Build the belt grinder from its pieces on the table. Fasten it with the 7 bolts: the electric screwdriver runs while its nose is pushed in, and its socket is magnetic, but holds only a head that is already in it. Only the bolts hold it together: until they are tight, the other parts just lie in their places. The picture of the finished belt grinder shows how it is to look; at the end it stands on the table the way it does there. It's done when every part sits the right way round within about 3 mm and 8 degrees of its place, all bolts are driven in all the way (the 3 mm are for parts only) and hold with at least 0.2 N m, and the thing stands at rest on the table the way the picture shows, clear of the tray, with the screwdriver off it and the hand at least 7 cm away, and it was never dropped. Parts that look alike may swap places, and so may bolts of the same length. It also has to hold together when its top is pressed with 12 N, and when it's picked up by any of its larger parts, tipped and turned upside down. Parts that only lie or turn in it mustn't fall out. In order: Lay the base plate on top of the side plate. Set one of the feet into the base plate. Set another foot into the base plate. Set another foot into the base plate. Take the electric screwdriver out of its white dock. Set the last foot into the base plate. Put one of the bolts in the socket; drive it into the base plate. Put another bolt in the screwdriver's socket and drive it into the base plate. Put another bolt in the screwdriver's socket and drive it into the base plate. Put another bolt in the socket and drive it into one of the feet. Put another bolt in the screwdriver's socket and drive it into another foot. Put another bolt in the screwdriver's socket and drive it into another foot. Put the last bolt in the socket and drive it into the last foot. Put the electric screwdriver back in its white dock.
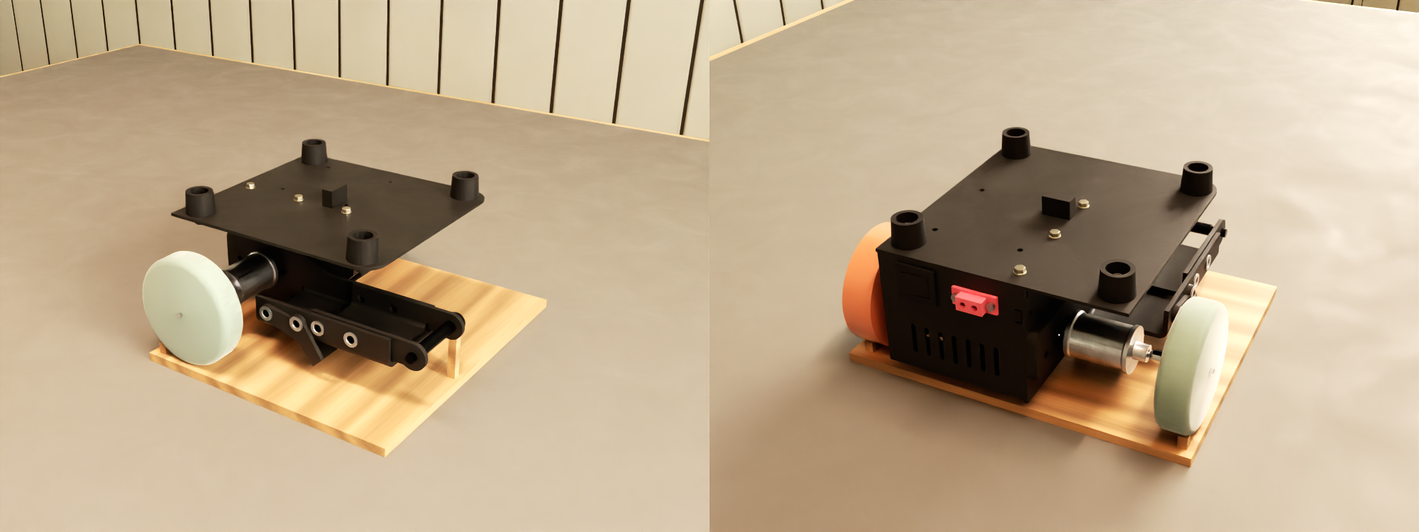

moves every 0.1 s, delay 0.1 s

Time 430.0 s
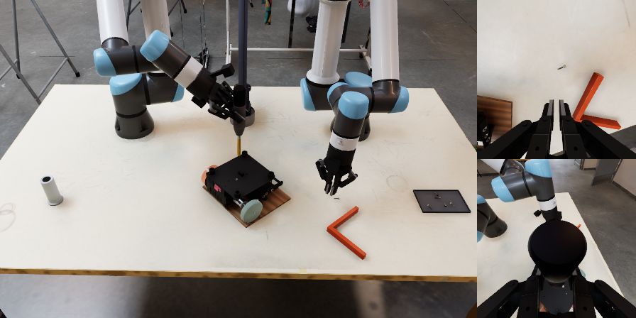C541 R501656478576563484481499402033 L570718468491599486578498438008

L505507507501527496500
L505507507502528496500
L506508506502528496500
L506508506502528496500
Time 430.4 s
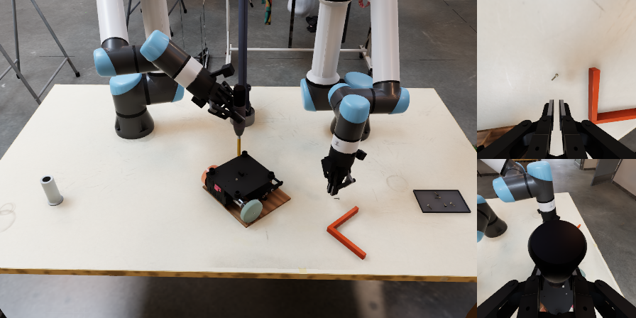C541 R501656478576563484481499402033 L572721470493599491547496412008

L506507507502529497500
L506506507502528497500
L506506506502527498500
L505506505502523499500
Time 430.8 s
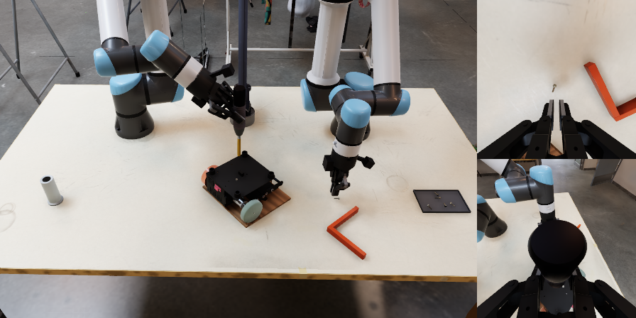C541 R501656478576563484481499402033 L575724473495600497505497400008

L503505504502517499500
L502503503501511499500
hold
hold
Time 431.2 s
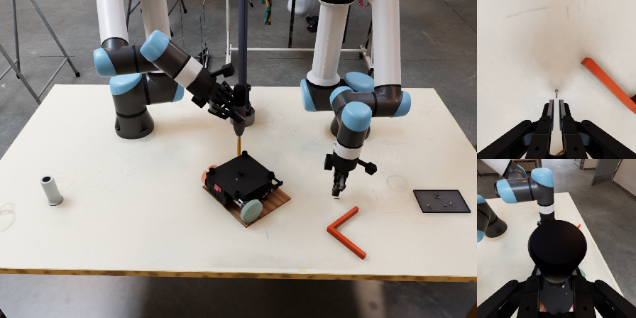C541 R501656478576563484481499402033 L576726475496600500482499402008

hold
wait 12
L499501500
L499503500
L499505500
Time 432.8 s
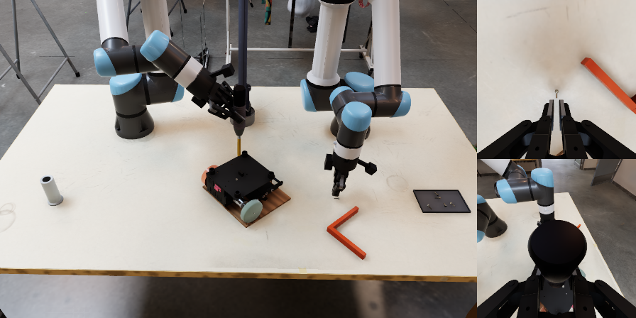C541 R501656478576563484481499402033 L576726475496600500482499402008

L499505500
L499505500
L499505500
L500506500
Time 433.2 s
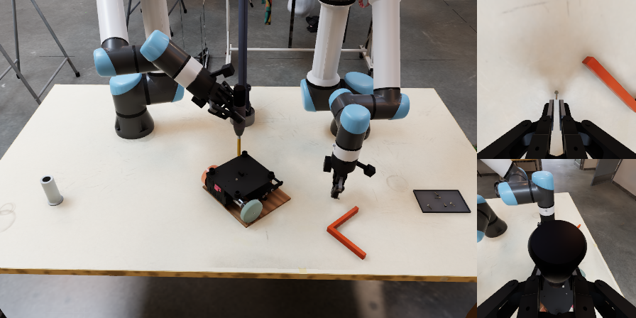C541 R501656478576563484481499402033 L575728475496600500482499402008

L500506500
L500504500
L500503500
L500503500
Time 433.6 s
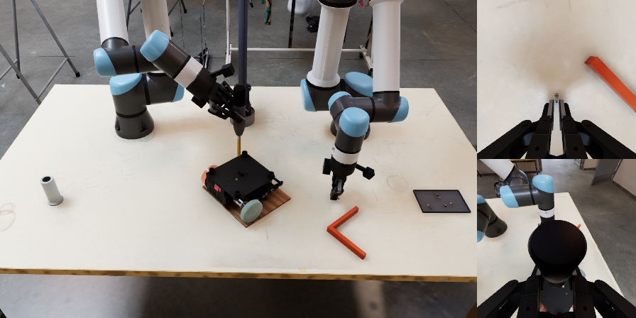C541 R501656478576563484481499402033 L575730475496600500482499402008

L500503499
L500502499
L500500500
hold
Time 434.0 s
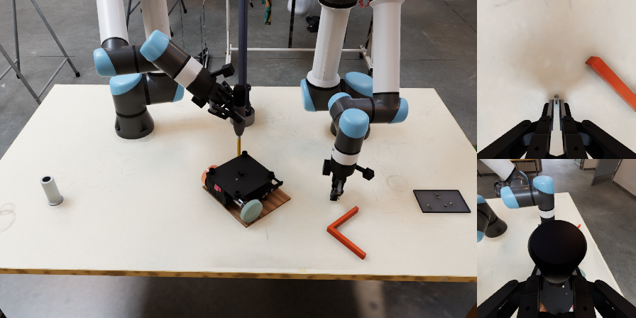C541 R501656478576563484481499402033 L575731475496600500482499402008

hold
hold
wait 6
L500500500500500500492
hold
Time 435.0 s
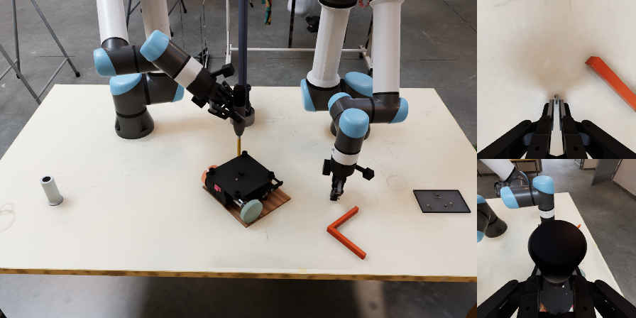C541 R501656478576563484481499402033 L575731475496600500482499402008

hold
hold
hold
hold
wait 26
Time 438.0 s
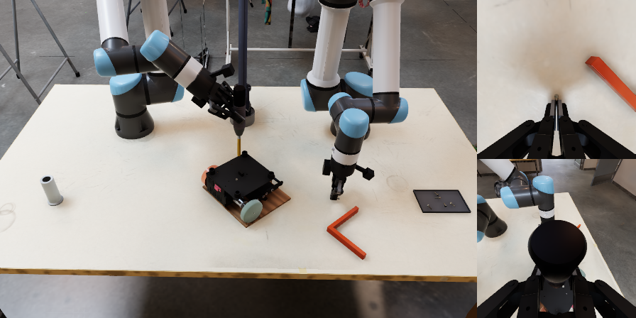C541 R501656478576563484481499402033 L575731475496600500482499402002

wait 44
L500500500500500500514
L500500500500500500503
hold
L501500500
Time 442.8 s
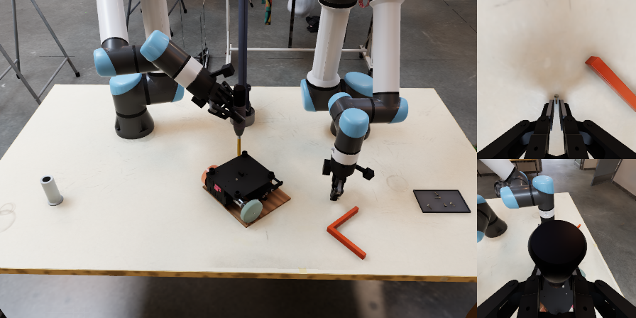C541 R501656478576563484481499402033 L575731475496600500482499402007

L502500499
hold
hold
L500500500500500500492
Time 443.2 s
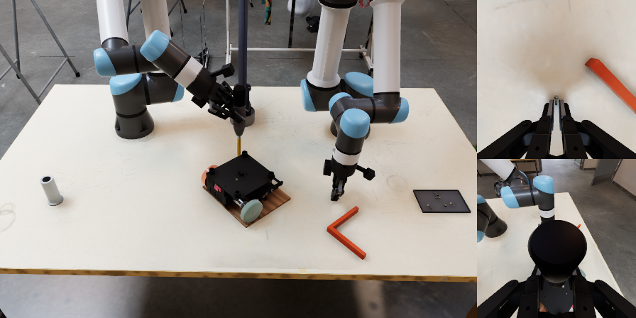C541 R501656478576563484481499402033 L576731474496600500482499402008

hold
hold
hold
hold
hold
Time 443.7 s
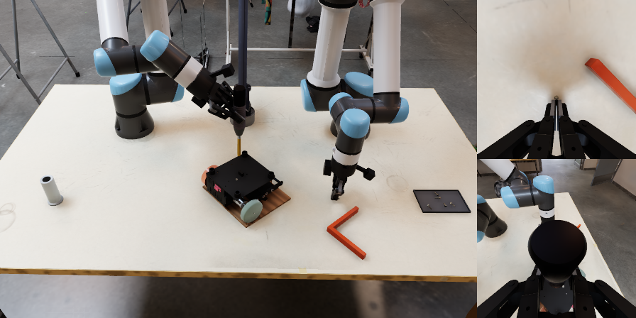C541 R501656478576563484481499402033 L576731475496600500482499402002

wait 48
R501499500 L500499500
R506499500 L500495500
R513499499 L500491500
R524499499 L500486500501497501500
R533499498 L500483500501493503500
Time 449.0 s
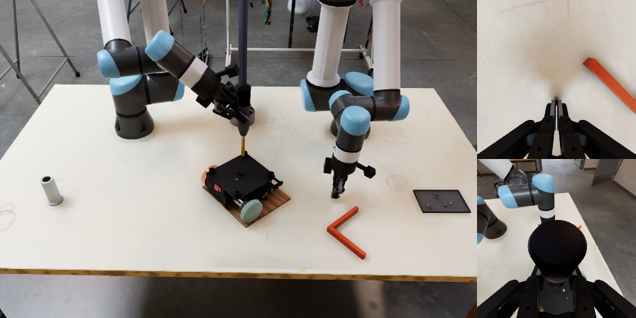C541 R505656478576563485481499402033 L576728475496600500483499401002

R539498497 L500485500503487507500
R542499497 L500488500505480510500
R542499498 L500492499507476512500
R541498498 L500495499508474512500
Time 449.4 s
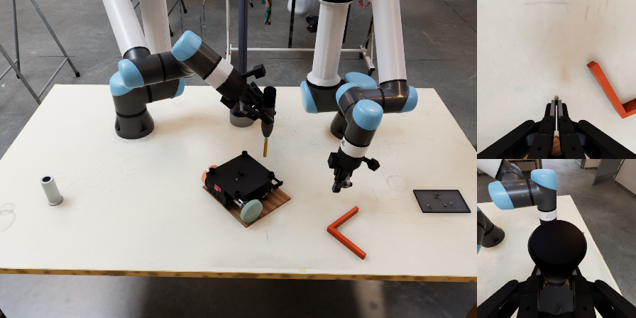C541 R523656477576564485481500402033 L576722474484599502507504400002

R540498498 L501495499509473512500
R541499498 L501495498511473513500
R541499498 L501495499512474513500
R541498498 L500495499513475512500
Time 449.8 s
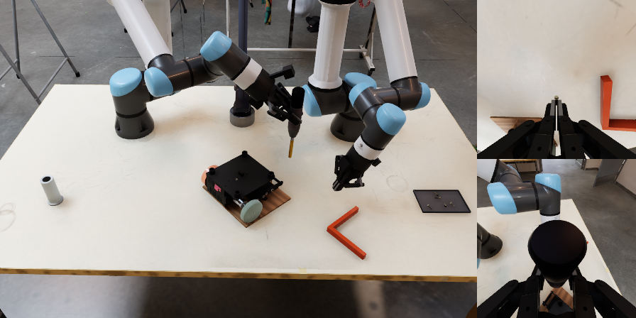C541 R541656476576564485481500402033 L576720474464593506543523413002

R541498498 L501494499515475511500
R541499497 L501494499517476511500
R538499497 L500494499518477511500
R532499498 L500495499518478511500
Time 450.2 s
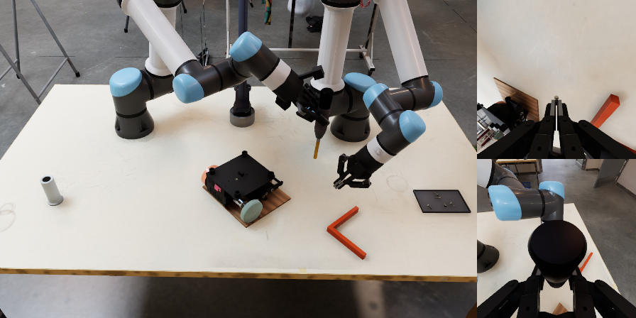C541 R559656475576564485481500402033 L576717474446584510565549442002

R522500498 L501494499520478511500
R513501498 L501494499521480511500
R506502500 L501494499522481511500
R502503500 L501494499523481510500
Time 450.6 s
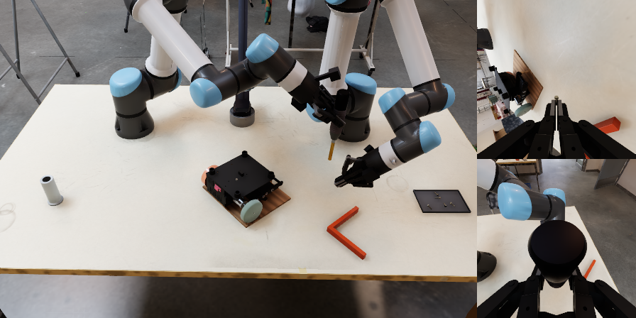C541 R568657474576563485481499402033 L577715473430570513568571483002

R499502500 L501494499524483510500
R499503500 L501495499524484510500
L501495500525485510500
R500501500 L501494499526487509500
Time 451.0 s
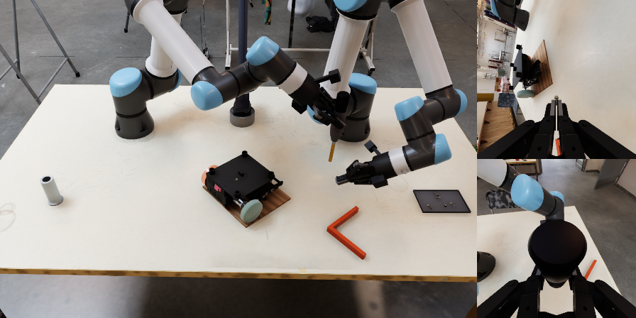C541 R568658474576563484480499402033 L577712473417554515556578528002

L501494499527488509500
L501494499528489510500
L501494499528491510500
L501494499529492509500
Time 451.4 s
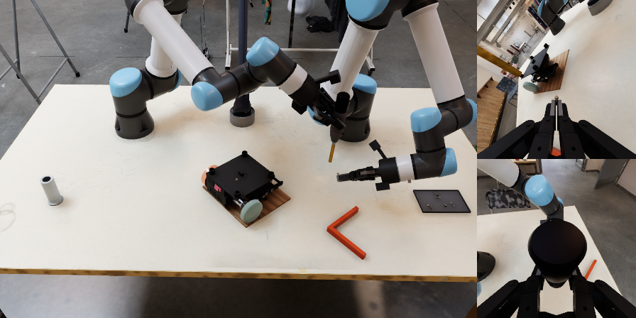C541 R568659474576563484480499402033 L577709473408535518537565567002

L501494499529493509500
L501494499530494509500
L501494499530496509500
L501494500529498509500
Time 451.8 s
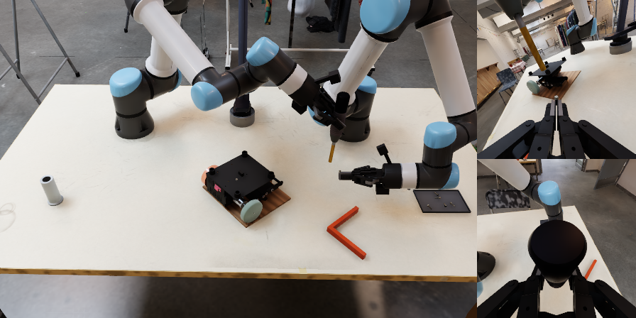C541 R568659474576563484480499402033 L578707472403514518522532592002

L496494501524499508500
L491494501518500506500
L484494503511500504500
L480495504504500502500
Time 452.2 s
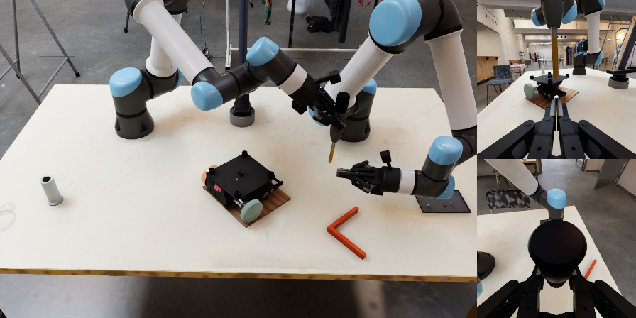C541 R568659474576563484480499402033 L575704472402498519519502598002

L483496504
L489497503
L495499501
L498500500
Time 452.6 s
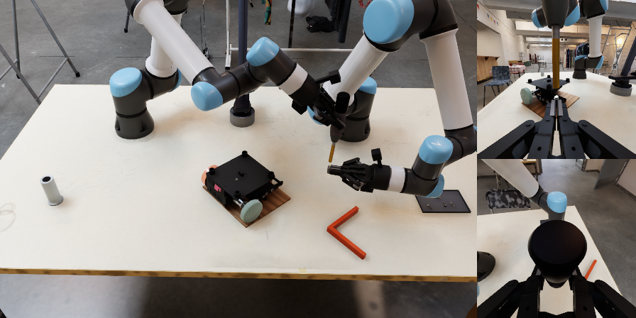C541 R568659474576563484480499402033 L569702474402497519519501598002

hold
L500500500500500500509
hold
hold
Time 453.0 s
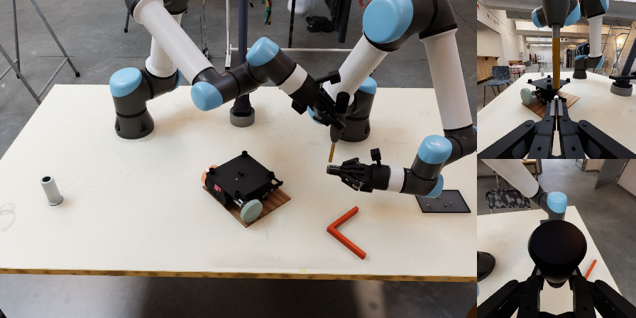C541 R568659474576563484480499402033 L569702474402497519519501598005

hold
hold
hold
hold
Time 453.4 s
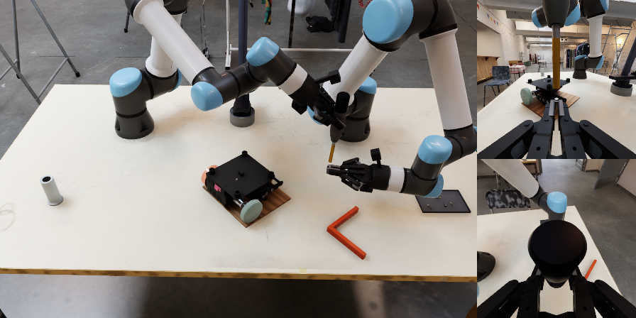C541 R568659474576563484480499402033 L569702474402497519519501598005

hold
hold
hold
hold
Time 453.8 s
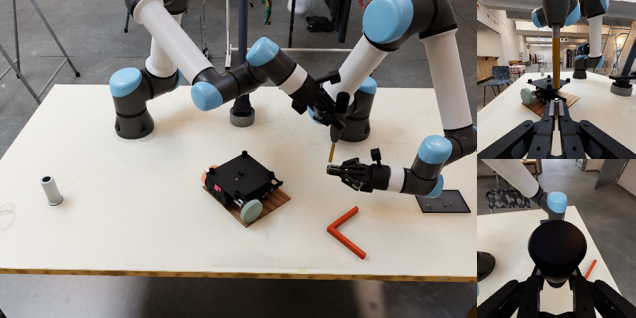C541 R568659474576563484480499402033 L569702474402497519519501598005

hold
hold
hold
hold
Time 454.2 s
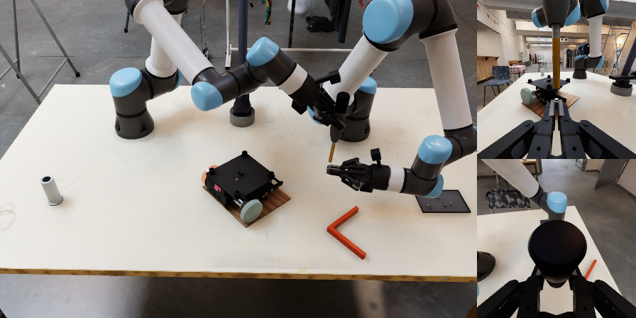C541 R568659474576563484480499402033 L569702474402497519519501598005

hold
hold
hold
hold
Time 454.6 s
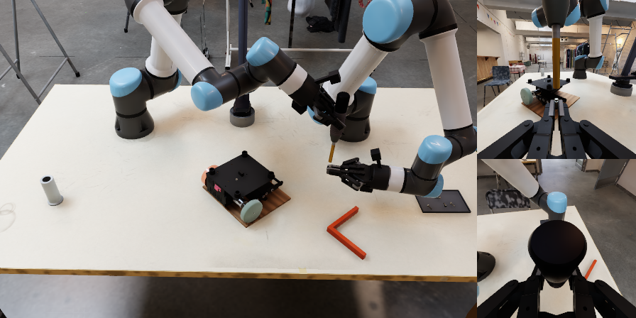C541 R568659474576563484480499402033 L569702474402497519519501598005

hold
hold
hold
hold
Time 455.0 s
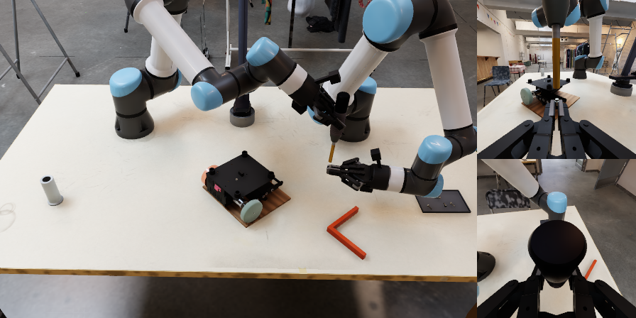C541 R568659474576563484480499402033 L569702474402497519519501598005

hold
hold
hold
hold
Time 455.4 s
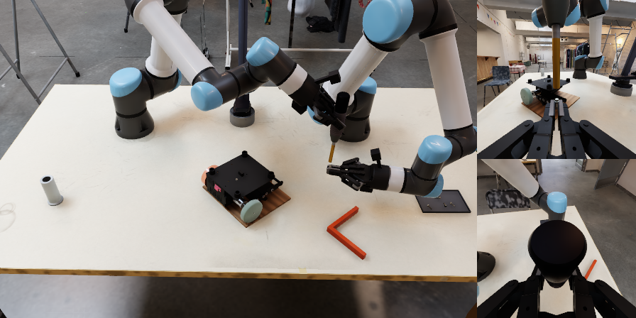C541 R568659474576563484480499402033 L569702474402497519519501598005

hold
hold
hold
hold
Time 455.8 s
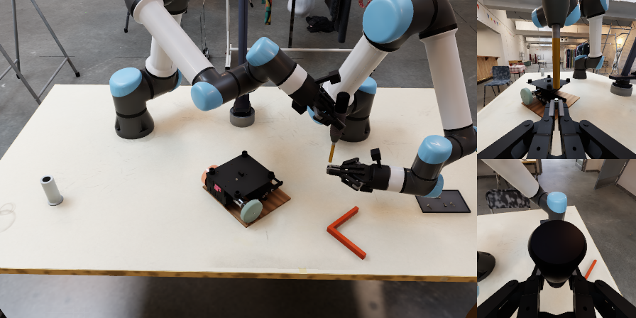C541 R568659474576563484480499402033 L569702474402497519519501598004

hold
hold
hold
hold
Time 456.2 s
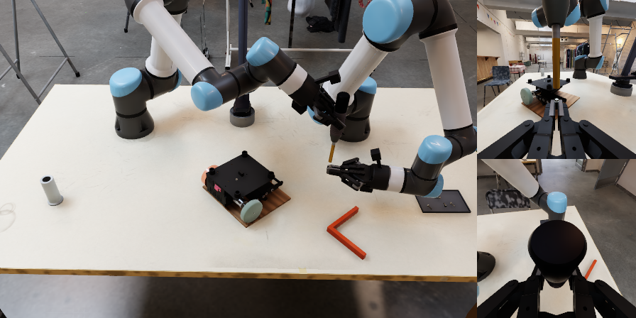C541 R568659474576563484480499402033 L569702474402497519519501598005

hold
hold
hold
hold
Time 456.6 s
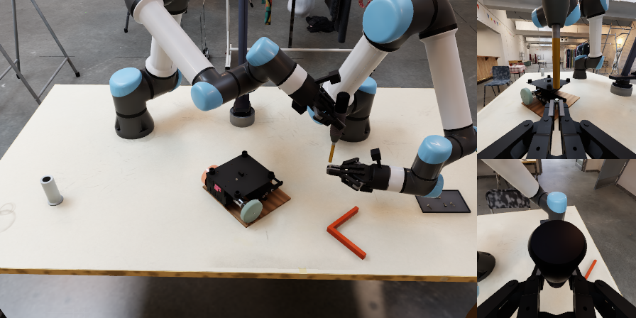C541 R568659474576563484480499402033 L569702474402497519519501598005

hold
hold
hold
hold
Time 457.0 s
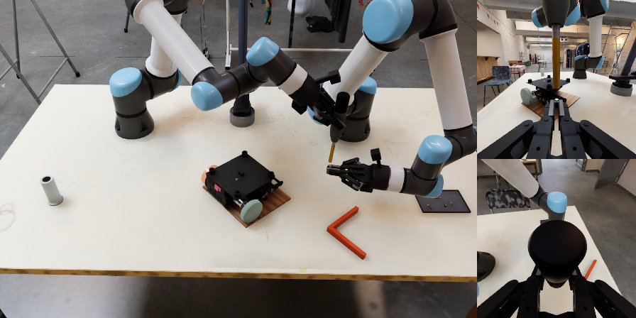C541 R568659474576563484480499402033 L569702474402497519519501598004

hold
hold
hold
hold
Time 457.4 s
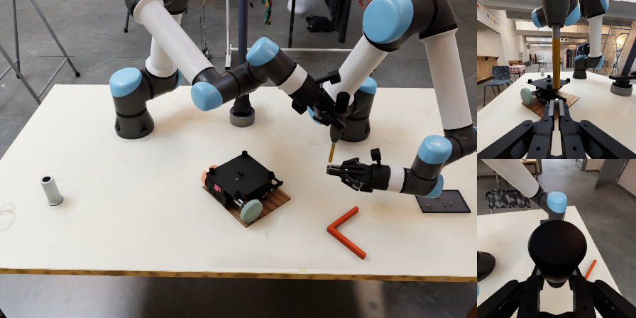C541 R568659474576563484480499402033 L569702474402497519519501598005

hold
hold
hold
hold
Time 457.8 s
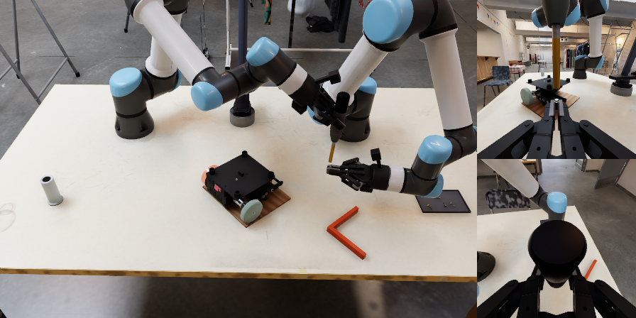C541 R568659474576563484480499402033 L569702474402497519519501598005

hold
hold
R500501500
R501504500 L500500500500500500495
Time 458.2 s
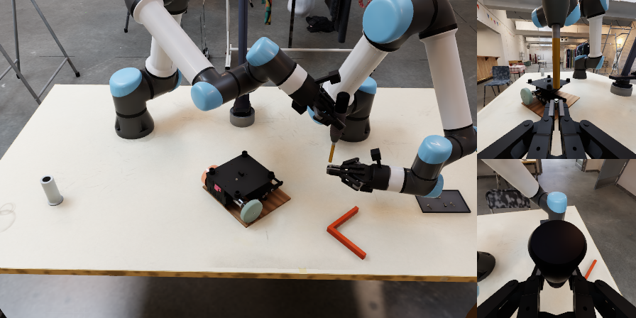C541 R568659474576563484480499402033 L569702474402497519519501598005

R502507500
R501507499
R500506499 L500499500
R500503500
